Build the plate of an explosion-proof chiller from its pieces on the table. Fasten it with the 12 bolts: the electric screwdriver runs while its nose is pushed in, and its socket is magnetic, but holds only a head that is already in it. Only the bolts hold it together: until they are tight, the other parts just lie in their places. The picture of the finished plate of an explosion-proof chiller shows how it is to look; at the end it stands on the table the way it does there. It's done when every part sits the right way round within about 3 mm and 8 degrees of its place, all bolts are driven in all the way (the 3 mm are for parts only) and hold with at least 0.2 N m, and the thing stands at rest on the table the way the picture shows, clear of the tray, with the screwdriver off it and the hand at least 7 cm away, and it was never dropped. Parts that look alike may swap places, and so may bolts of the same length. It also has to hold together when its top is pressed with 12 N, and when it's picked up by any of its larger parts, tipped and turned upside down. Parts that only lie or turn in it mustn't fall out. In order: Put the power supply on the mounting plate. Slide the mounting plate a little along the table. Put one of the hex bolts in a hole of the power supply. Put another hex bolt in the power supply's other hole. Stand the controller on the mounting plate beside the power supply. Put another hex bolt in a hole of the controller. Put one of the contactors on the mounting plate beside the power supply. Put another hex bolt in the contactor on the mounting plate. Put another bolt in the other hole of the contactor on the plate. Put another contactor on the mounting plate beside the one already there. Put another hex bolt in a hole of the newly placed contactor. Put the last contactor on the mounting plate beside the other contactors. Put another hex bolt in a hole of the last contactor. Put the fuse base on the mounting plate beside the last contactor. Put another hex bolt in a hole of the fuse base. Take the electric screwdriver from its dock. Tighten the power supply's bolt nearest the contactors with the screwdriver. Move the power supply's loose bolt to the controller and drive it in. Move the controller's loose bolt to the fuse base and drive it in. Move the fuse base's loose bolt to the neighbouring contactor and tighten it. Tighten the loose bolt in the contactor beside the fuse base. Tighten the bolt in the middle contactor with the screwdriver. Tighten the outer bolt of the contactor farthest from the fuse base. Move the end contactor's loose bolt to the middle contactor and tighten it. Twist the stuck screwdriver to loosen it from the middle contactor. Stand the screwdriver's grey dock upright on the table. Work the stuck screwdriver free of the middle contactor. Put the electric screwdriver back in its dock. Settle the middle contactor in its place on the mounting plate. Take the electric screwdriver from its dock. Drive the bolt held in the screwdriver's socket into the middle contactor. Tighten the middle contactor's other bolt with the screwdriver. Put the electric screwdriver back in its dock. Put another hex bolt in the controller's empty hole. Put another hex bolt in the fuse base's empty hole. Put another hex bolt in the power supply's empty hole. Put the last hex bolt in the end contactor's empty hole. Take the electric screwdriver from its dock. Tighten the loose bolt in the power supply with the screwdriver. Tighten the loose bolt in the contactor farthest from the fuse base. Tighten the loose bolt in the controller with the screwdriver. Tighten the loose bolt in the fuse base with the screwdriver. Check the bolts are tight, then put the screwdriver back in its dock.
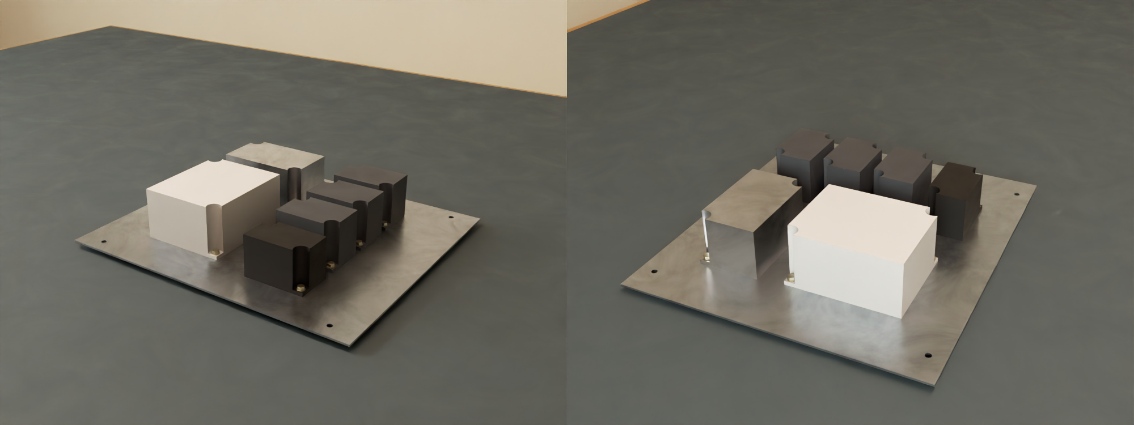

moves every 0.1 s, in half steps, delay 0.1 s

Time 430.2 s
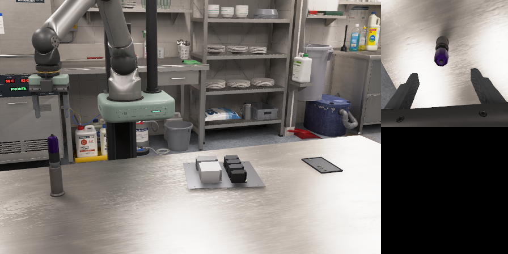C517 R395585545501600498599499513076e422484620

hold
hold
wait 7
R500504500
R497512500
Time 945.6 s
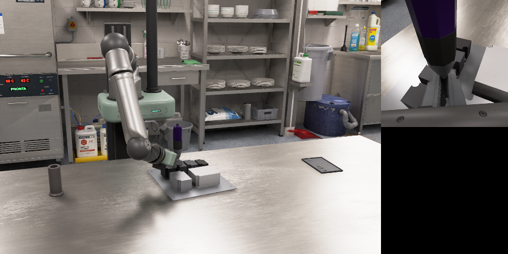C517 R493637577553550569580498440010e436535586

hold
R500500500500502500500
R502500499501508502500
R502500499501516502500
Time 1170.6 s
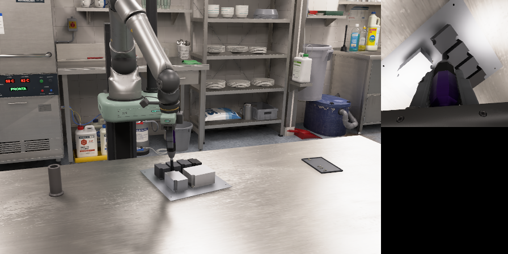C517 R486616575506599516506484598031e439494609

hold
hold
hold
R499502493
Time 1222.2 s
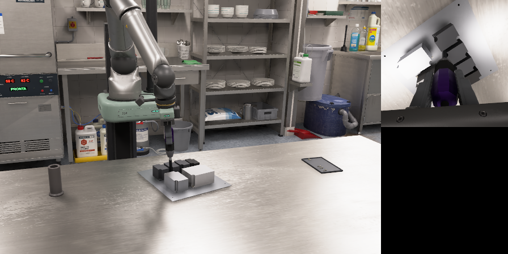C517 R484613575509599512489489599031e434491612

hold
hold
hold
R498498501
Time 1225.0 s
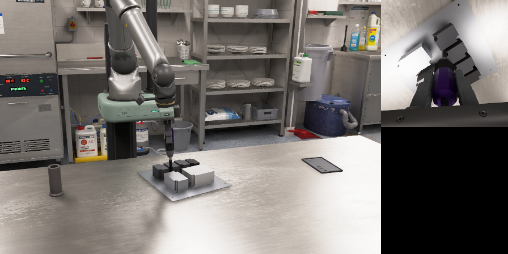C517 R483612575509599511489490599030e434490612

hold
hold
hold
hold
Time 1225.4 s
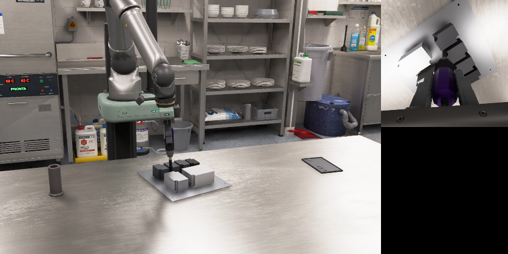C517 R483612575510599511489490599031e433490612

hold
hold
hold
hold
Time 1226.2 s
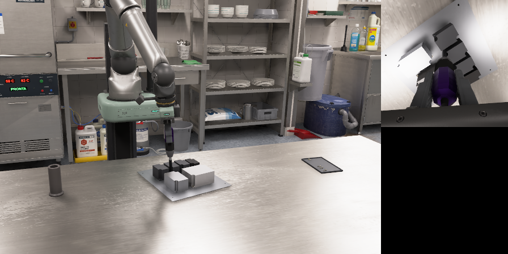C517 R483612575509599511489490599030e434490612

R500502500
R500504500
hold
hold
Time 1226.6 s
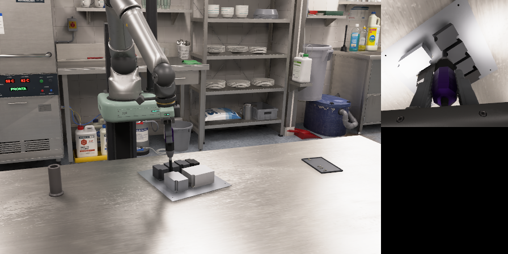C517 R484612575509599511489490599030e434490612

hold
hold
hold
hold
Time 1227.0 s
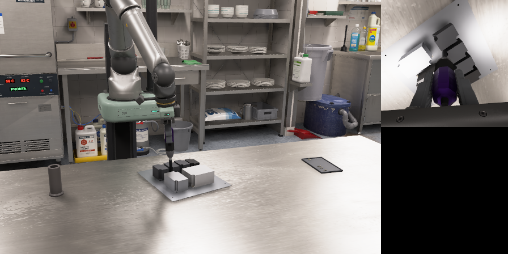C517 R484612575509599511489490599031e434490612

hold
hold
hold
hold
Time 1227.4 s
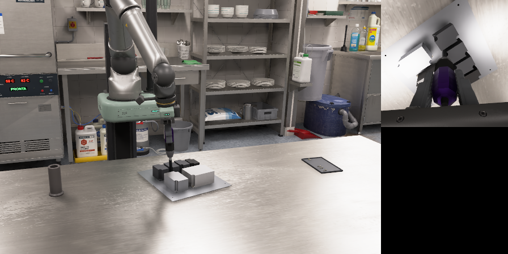C517 R484612575509599512489489599030e434490612

R498506501501500504519
hold
hold
hold
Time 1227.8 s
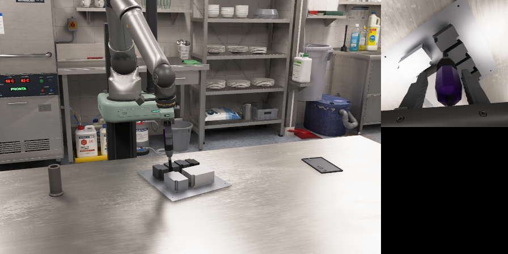C517 R483613575508599512490489599050e434491612

hold
hold
hold
hold
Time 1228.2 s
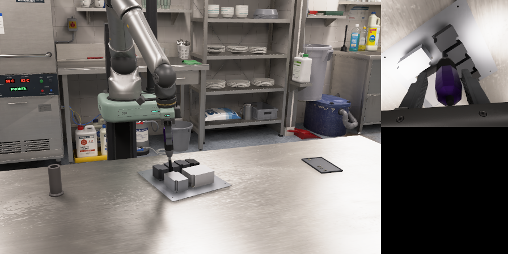C517 R483613575507599512489489599050e435491612

hold
hold
hold
hold
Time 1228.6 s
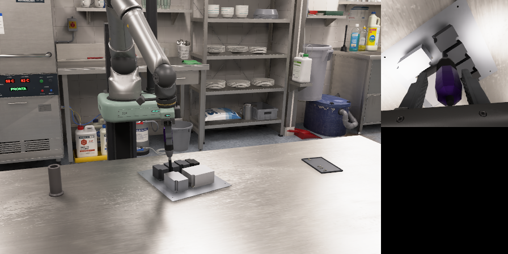C517 R483613575507599512489489599050e435491612

hold
hold
hold
hold
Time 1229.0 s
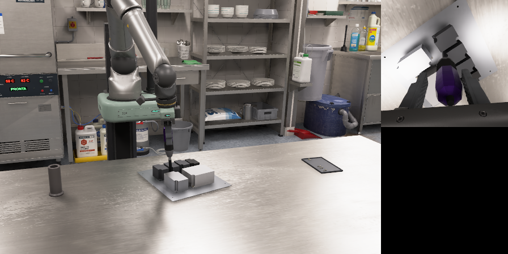C517 R483613575507599512489489599050e435491612

hold
hold
hold
hold
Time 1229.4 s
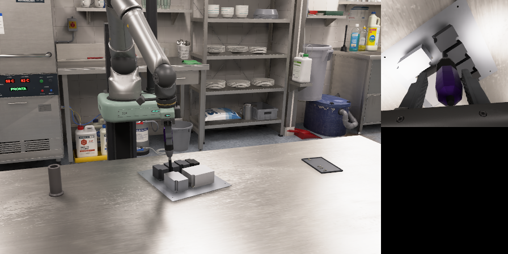C517 R483613575507599512489489599050e435491612

hold
hold
hold
hold
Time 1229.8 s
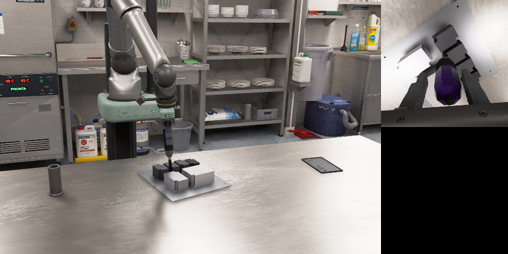C517 R483613575507599512489489599050e435491612

hold
hold
hold
hold
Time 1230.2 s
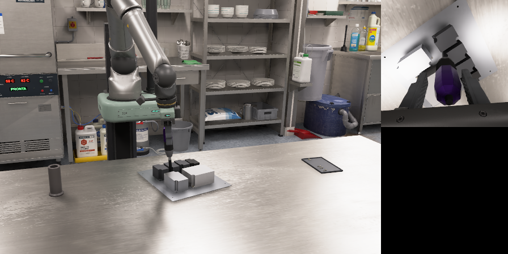C517 R483613575507599512489489599050e435491612

hold
hold
hold
hold
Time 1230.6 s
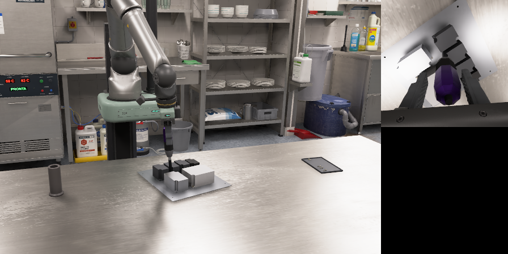C517 R483613575507599512489489599050e435491612

hold
hold
hold
hold
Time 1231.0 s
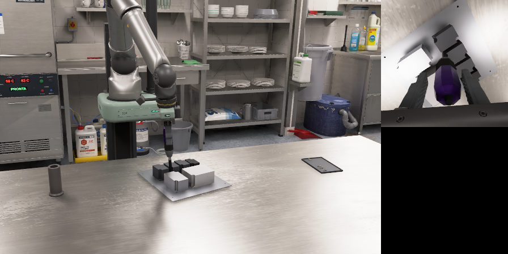C517 R483613575507599512489489599050e435491612

hold
hold
hold
hold
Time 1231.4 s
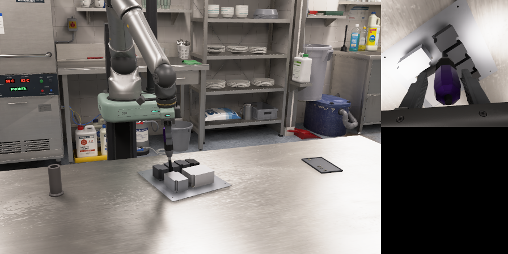C517 R483613575507599512489489599050e435491612

hold
hold
hold
hold
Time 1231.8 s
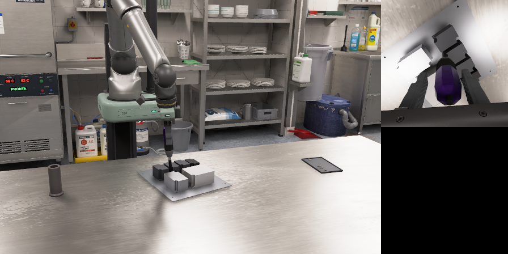C517 R483613575507599512489489599050e435491612

hold
hold
hold
hold
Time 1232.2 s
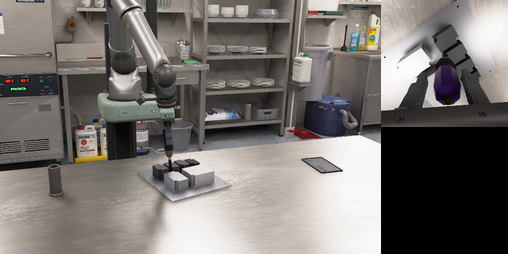C517 R483613575507599512489489599050e435491612

hold
hold
hold
hold
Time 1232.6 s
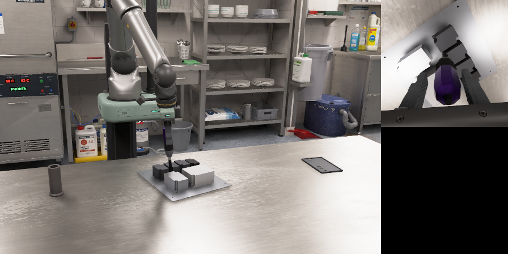C517 R483613575507599512489489599050e435491612

hold
hold
hold
hold
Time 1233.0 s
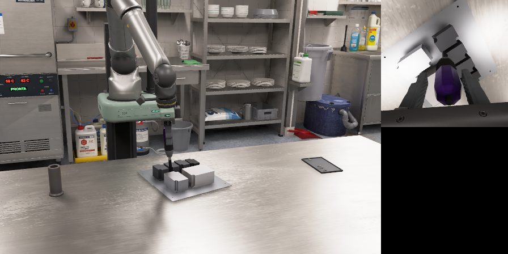C517 R483613575507599512489489599050e435491612

hold
hold
hold
hold
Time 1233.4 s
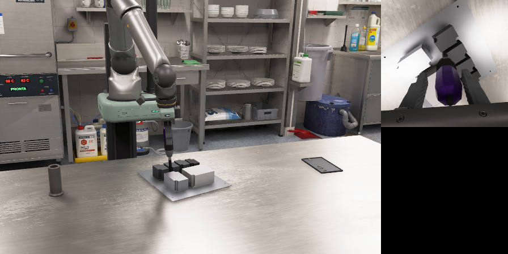C517 R483613575507599512489489599050e435491612

hold
hold
hold
hold
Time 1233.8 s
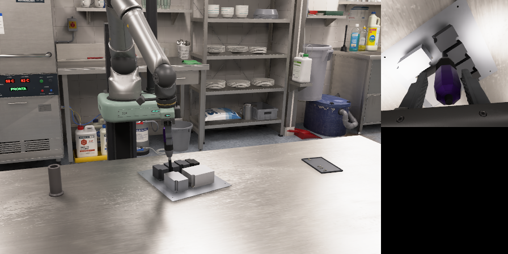C517 R483613575507599512489489599050e435491612

hold
R498506501
R500512503497502500500
R500518503497504500500
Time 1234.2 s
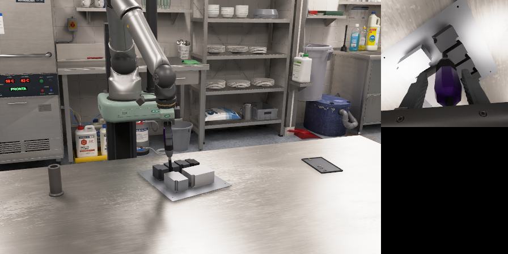C517 R483614575507599512490489599050e435491611

R500518503497506500500
R498518504497504500500
R500514503497502500500
hold
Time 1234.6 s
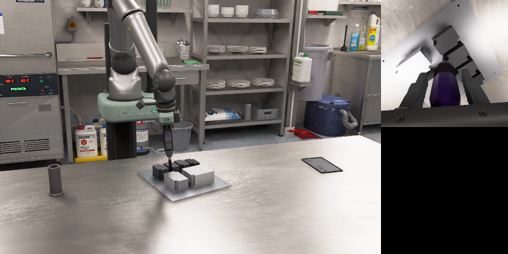C517 R483618576508599509493491599050e436492611

hold
hold
hold
hold
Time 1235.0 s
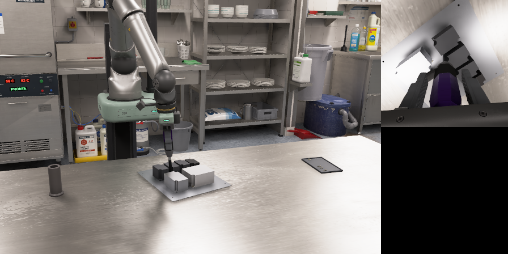C517 R483618576508599509493492599050e437492611

hold
hold
hold
hold
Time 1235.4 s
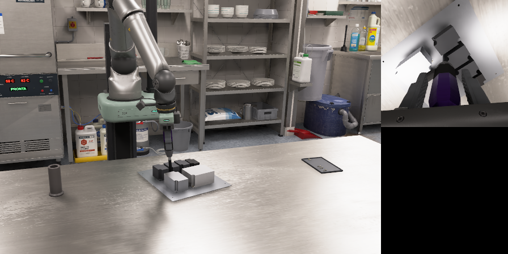C517 R483618576508599509493492599050e437492611

hold
hold
hold
hold
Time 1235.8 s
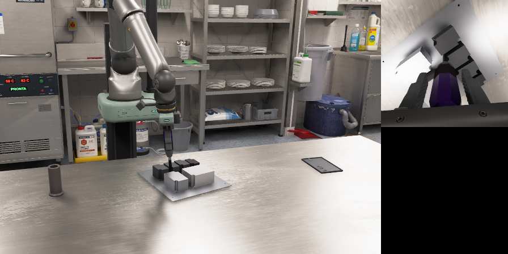C517 R483618576508599509493492599050e437492611

hold
hold
hold
hold
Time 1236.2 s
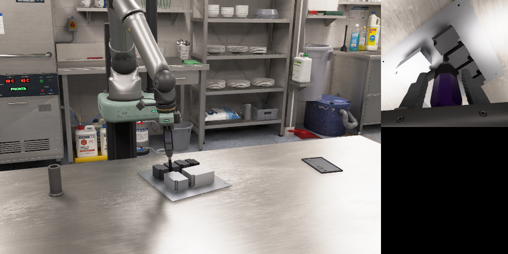C517 R483618576508599509493492599050e437492611

hold
hold
hold
hold
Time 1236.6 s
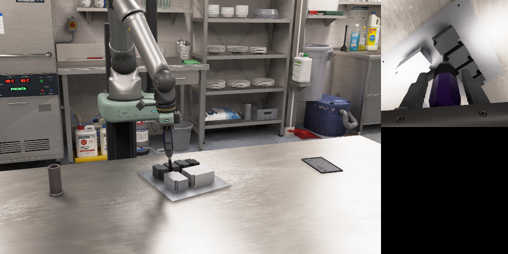C517 R483618576508599509493492599050e437492611

hold
hold
hold
hold
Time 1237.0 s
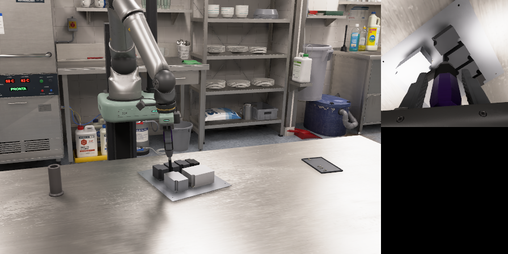C517 R483618576508599509493492599050e437492611

hold
hold
hold
hold
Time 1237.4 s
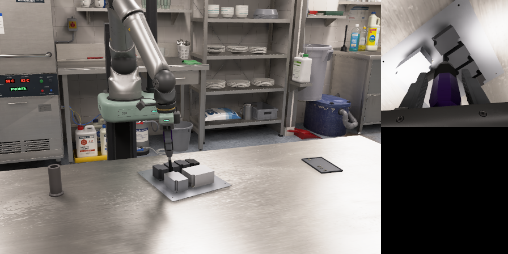C517 R483618576508599509493492599050e437492611

hold
hold
hold
hold
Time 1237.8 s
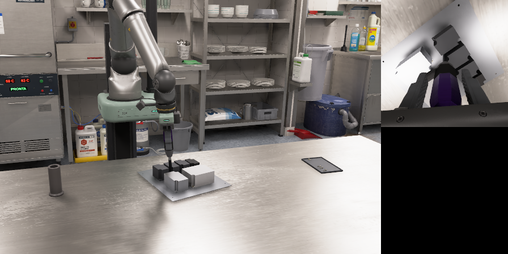C517 R483618576508599509493492599050e437492611

hold
hold
R500500503
hold
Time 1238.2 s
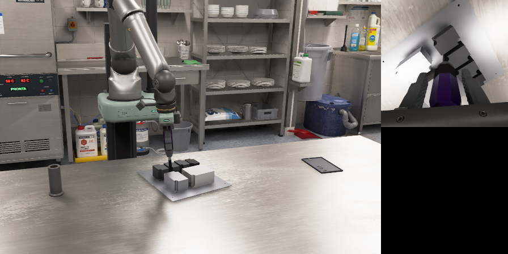C517 R483618576508599509493492599050e437492611

R500500500498500501500
hold
R498500501500498500500
hold
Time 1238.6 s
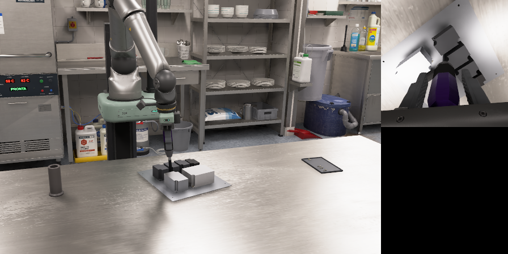C517 R483618576507599508493492599050e437492611

hold
hold
hold
R500500500500500500460
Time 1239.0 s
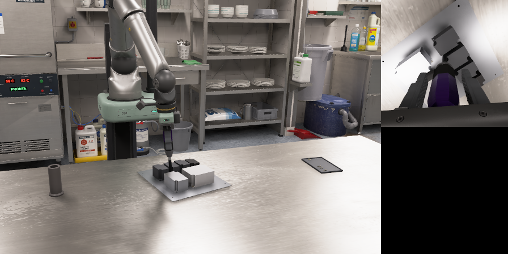C517 R483618576507599508492492599050e437492611

R500500500500500500460
R500500500500500500460
R502500499500500500490
R502500499498500501490
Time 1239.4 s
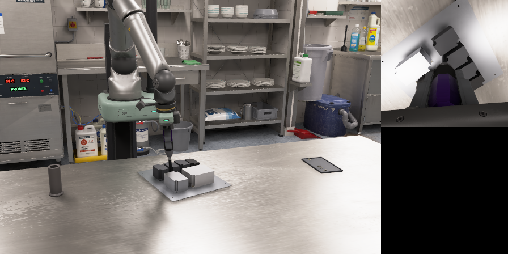C517 R483618576508599509492492599031e436492611

R500500500498500501490
hold
R500500500
hold
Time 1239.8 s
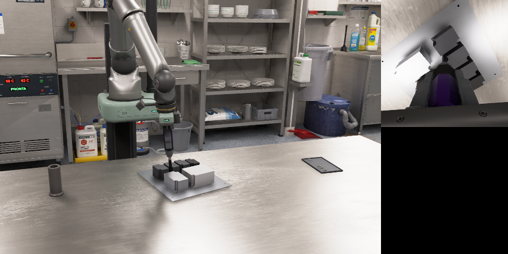C517 R483618577508599509492492599031e436492611

hold
hold
hold
hold
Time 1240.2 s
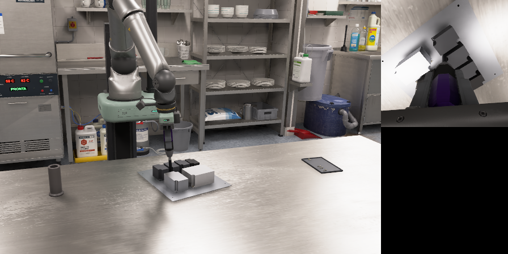C517 R483618577508599509492492599031e436492611

hold
hold
hold
R500504500498500501490
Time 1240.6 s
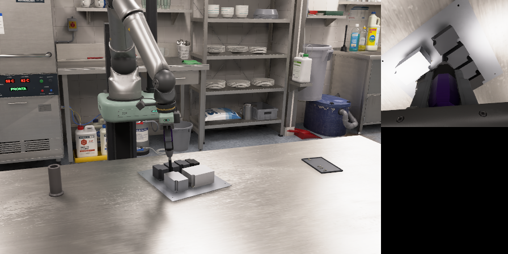C517 R483618576508599509492492599030e436492611

R499508498498500501490
R498510501498500501490
R497512500
R499514498
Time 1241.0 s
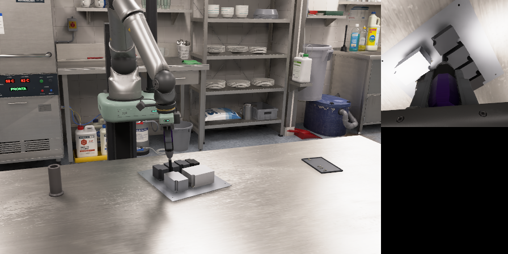C517 R483619577508599508491493599031e437492611

R499514498
R497516497
hold
hold
